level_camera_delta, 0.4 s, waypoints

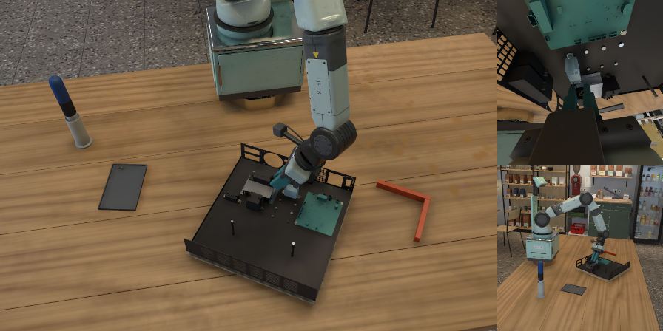R 56 828 648, -45 87 19, -40 -1 -92, 15. Camera 892, -2 76 64, 100 2 0

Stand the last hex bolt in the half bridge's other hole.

R470470510487522509496
